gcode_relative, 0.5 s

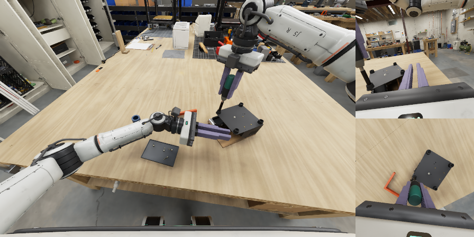R 560 -201 201, 0 0 -100, -75 -67 0, 30. L 397 -180 134, -18 -98 -8, -98 18 0, 14. Base. Head 0 48. Camera 149 0 500, 67 0 -74, 0 -100 0

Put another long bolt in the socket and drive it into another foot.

T1 G91 G1 X-0.6 Y-0.3 Z15.0 A0.0 B0.0 C0.0 S0.0
T2 G91 G1 X0.4 Y27.1 Z-10.4 A11.2 B-3.9 C-2.7 S8.9
